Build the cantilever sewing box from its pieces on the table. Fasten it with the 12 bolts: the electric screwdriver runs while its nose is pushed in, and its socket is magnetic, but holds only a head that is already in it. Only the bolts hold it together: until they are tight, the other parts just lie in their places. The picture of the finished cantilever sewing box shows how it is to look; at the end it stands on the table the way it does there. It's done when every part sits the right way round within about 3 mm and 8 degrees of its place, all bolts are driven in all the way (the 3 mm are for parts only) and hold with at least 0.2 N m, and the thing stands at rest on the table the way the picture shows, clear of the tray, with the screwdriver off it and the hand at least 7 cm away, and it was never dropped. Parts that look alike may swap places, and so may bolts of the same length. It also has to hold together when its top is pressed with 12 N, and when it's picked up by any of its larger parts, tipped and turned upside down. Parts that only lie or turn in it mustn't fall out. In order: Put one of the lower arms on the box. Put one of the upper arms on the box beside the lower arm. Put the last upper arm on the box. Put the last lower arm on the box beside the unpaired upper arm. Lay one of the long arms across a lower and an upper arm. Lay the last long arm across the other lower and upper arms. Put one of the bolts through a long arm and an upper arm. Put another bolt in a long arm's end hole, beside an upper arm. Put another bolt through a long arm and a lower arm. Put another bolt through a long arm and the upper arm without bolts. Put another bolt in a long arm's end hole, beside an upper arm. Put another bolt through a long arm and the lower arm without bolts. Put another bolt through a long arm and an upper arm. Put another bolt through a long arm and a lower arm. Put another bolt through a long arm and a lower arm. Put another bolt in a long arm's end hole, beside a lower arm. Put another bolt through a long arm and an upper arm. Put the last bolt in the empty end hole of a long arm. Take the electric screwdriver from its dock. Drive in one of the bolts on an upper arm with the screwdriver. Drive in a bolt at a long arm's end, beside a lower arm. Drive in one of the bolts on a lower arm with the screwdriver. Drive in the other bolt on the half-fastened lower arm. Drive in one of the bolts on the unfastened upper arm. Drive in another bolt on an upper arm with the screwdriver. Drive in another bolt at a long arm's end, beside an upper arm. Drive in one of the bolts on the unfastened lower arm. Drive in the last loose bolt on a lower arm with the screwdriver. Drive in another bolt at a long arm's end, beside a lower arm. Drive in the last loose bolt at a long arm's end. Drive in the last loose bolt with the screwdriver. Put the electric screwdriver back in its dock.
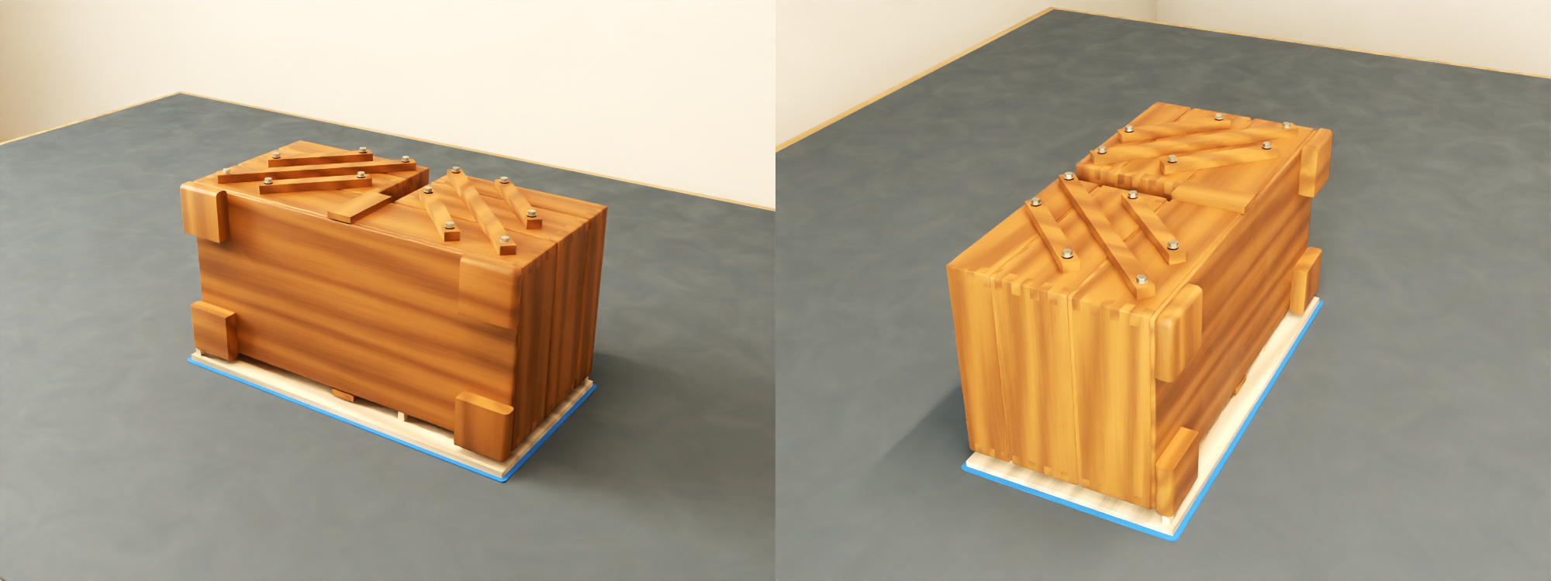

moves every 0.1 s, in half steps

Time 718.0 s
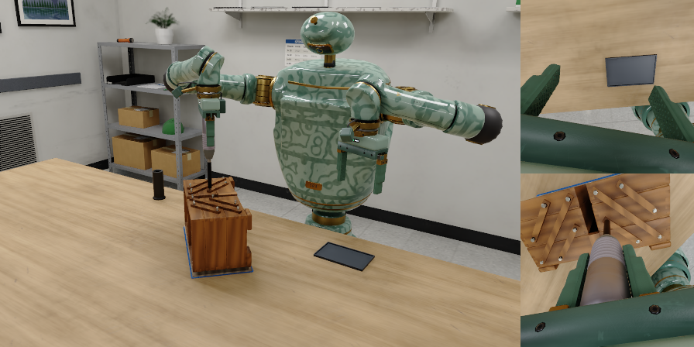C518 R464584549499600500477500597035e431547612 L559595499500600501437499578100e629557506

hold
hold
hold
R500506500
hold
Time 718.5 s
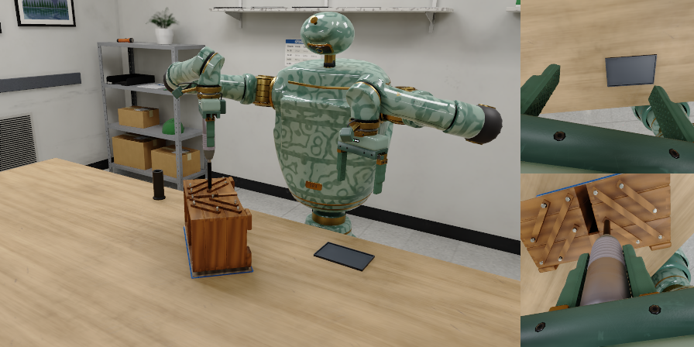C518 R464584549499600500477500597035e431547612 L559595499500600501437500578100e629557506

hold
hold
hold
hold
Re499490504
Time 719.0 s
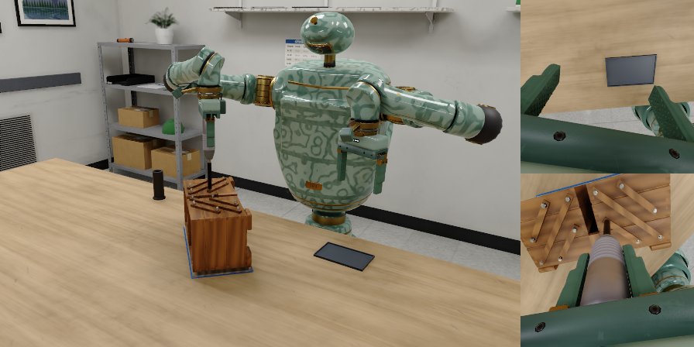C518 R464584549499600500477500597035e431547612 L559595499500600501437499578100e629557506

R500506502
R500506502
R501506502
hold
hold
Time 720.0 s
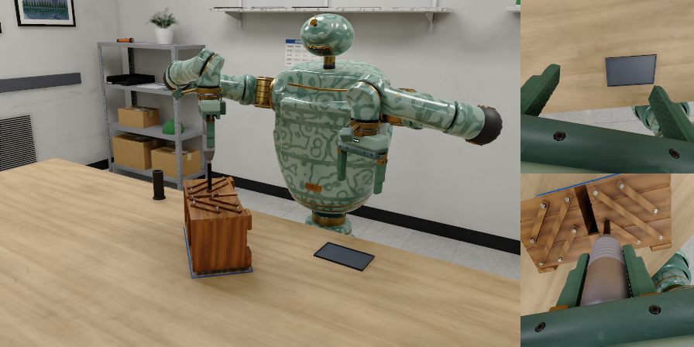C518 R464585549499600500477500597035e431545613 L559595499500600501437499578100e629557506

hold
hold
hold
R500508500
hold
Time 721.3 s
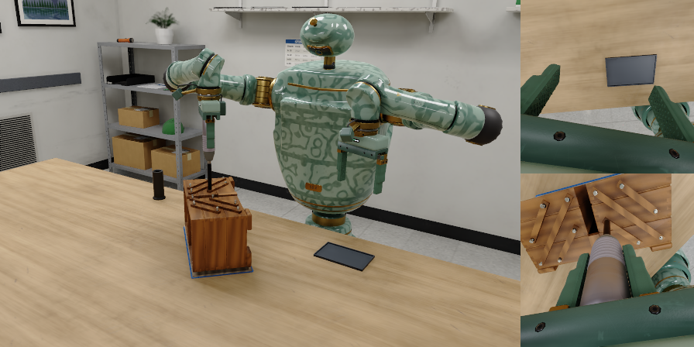C518 R464585549499600500477500597035e431546612 L559595499500600501437499578100e629557506

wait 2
R500504502
R501492502
R502480499
R506476483
R511472462
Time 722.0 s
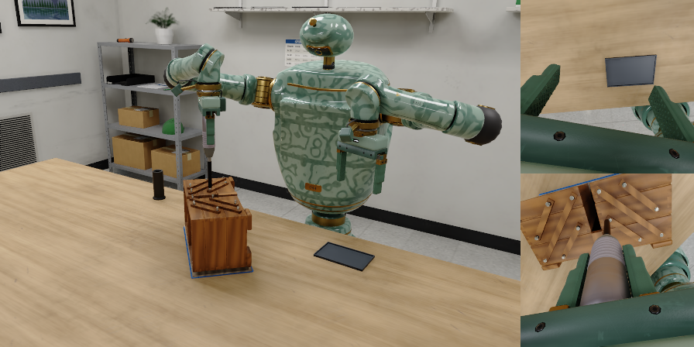C518 R465581546500600500477500597035e432543611 L559595499500600501437500578100e629557506

R515482446
R515492438
R511498447
R509500463
R507502481
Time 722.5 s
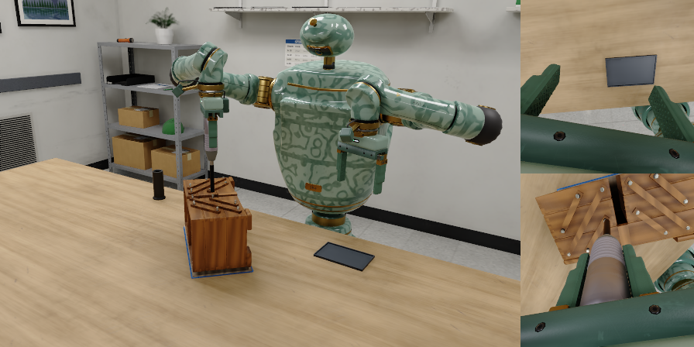C518 R468581533499600500477499597035e439541599 L559595499500600501437500578100e629557506

R503502495
R502502500
R500502502
R499502504
R499502504
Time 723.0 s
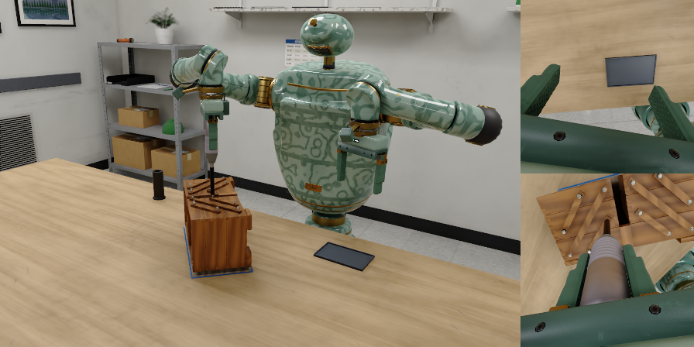C518 R468582533499600500477500597035e439542599 L559595499500600501437499578100e629557506

R501504502
R501504502
R501504502
R500504502
hold
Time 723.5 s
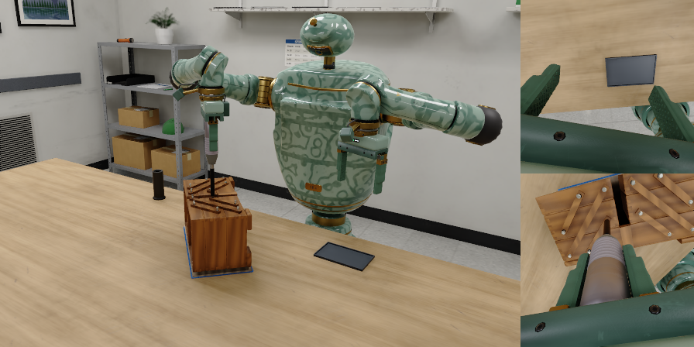C518 R468583533499600500477500597035e439543599 L559595499500600501437499578100e629557506

R500504500
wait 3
R500504502
R500506502
hold
R500506502
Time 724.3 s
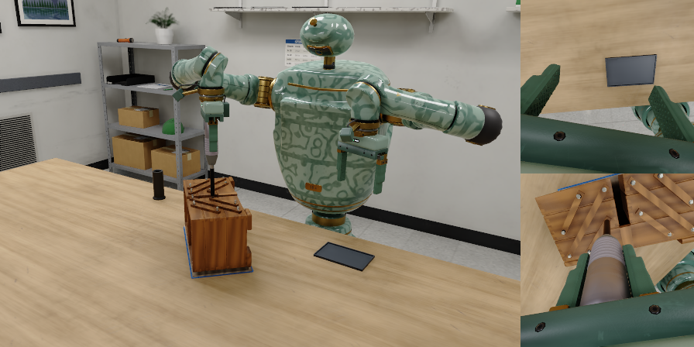C518 R468583533499600500477500597035e439543599 L559595499500600501437499578100e629557506

R500508500
hold
hold
hold
R500506502
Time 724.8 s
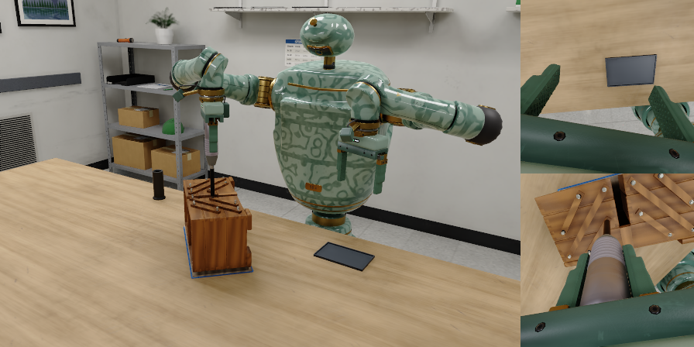C518 R468584533499600500477500597035e439543599 L559595499500600501437499578100e629557506

hold
R500508502
hold
hold
hold
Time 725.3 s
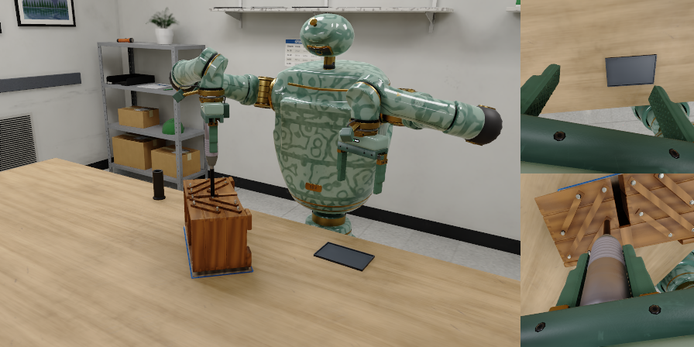C518 R468584533499600500477500597035e439543599 L559595499500600501437499578100e629557506

hold
R500508500
hold
hold
hold
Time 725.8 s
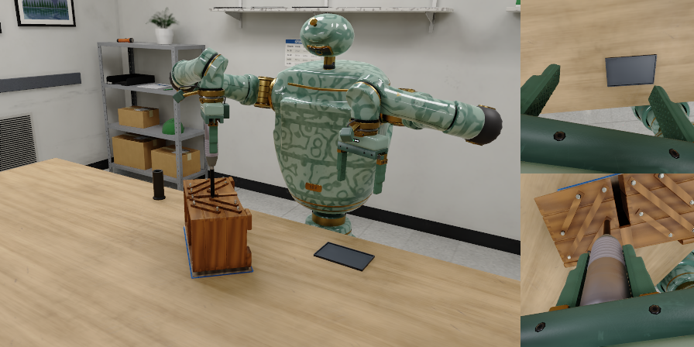C518 R468584533499600500477500597035e439544599 L559595499500600501437499578100e629557506

hold
hold
Re501486504
hold
R500506502
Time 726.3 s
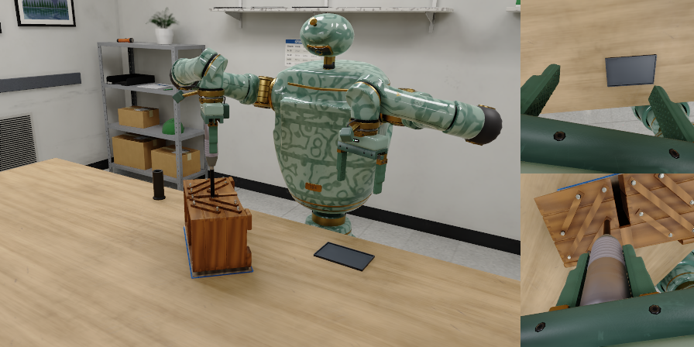C518 R468584533499600500477500597035e439541599 L559595499500600501437500578100e629557506

R500508502
hold
hold
hold
R500508500
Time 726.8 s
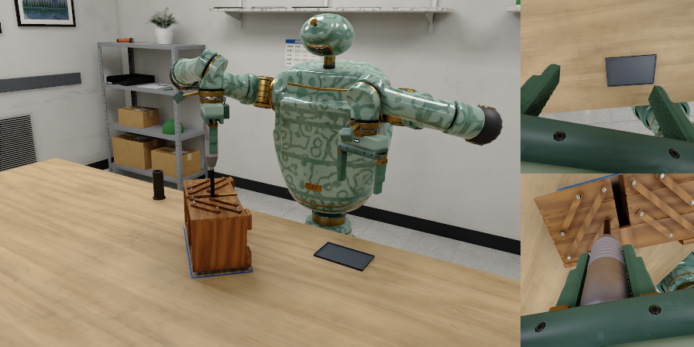C518 R468584533499600500477500597035e439542600 L559595499500600501437499578100e629557506

hold
hold
R500506502
hold
R500508502
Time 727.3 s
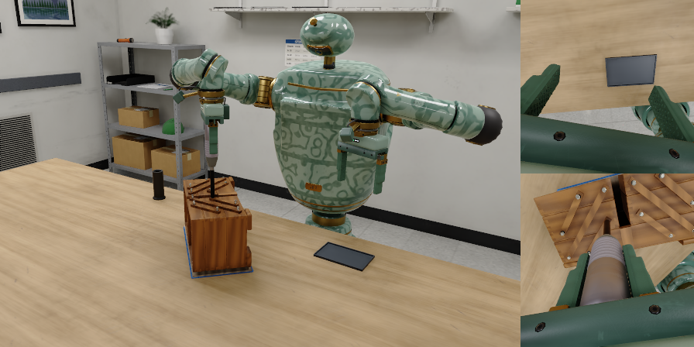C518 R468585533499600500477500597035e439542600 L559595499500600501437499578100e629557506

hold
hold
hold
hold
hold
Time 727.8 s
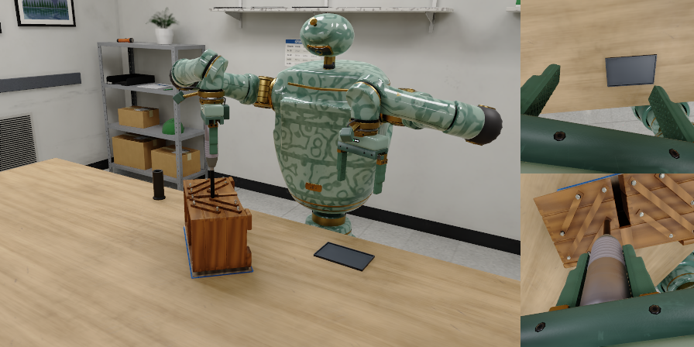C518 R468585533499600500477500597035e439542600 L559595499500600501437499578100e629557506

R500508500
hold
hold
hold
hold
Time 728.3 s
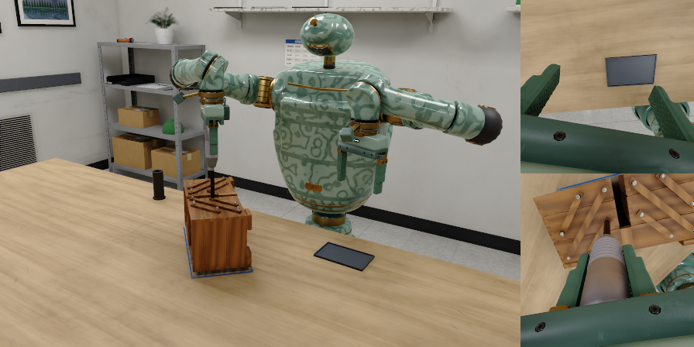C518 R468585533499600500476500597035e439542599 L559595499500600501437499578100e629557506

hold
R500508502
hold
hold
hold
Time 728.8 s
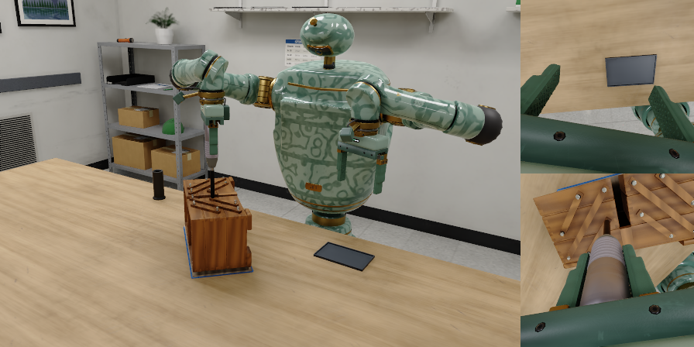C518 R468585533499600500477500597035e439542600 L559595499500600501437499578100e629557506

hold
hold
hold
R500494502
R500478502
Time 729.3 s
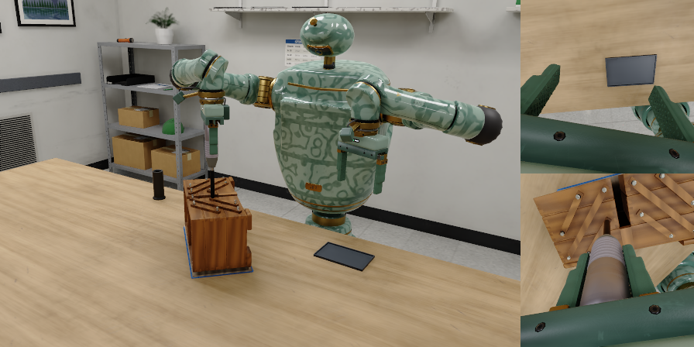C518 R468584533499600500477500597035e439542600 L559595499500600501437499578100e629557506

R516474492
R541474477
R561484467
R567492461
R557498466
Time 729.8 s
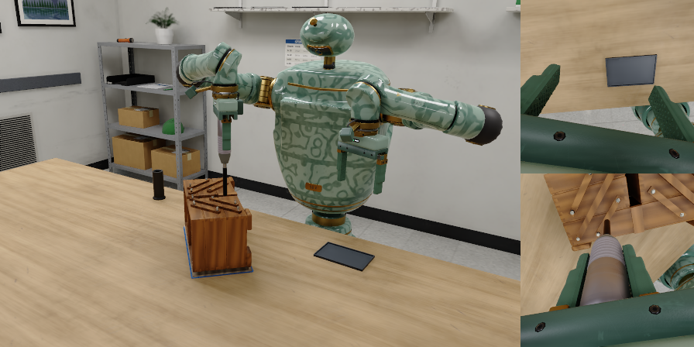C518 R479580527499600501477499597035e447538591 L559595499500600501437500578100e629557506

R541504477
R521504489
hold
R501500502
R500502502
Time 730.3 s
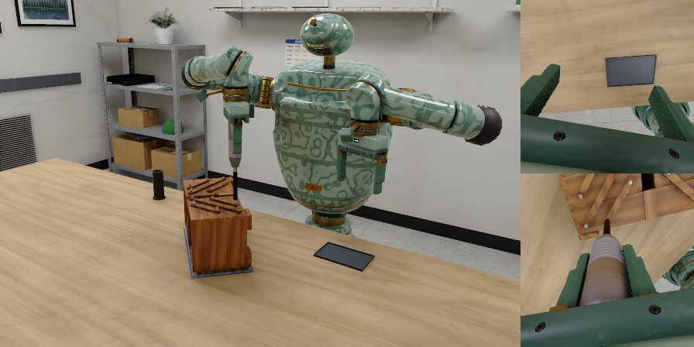C518 R484582523499600500477500597035e450539587 L559595499500600501437500578100e629557506

R500502502
R500502502
R499502504
R500506502
R500508502
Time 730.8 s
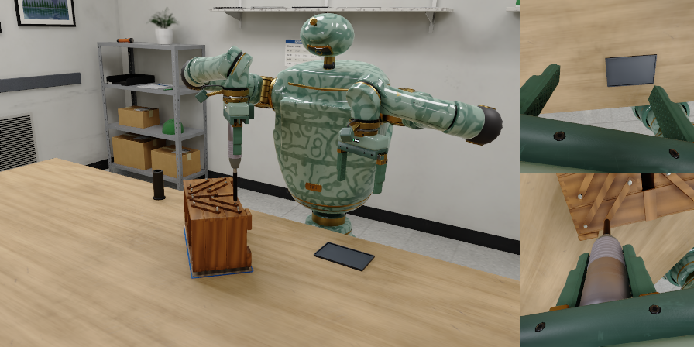C518 R484582524499600500477500597035e450540587 L559595499500600501437499578100e629557506

R501510502
hold
hold
R500506500
R500506500
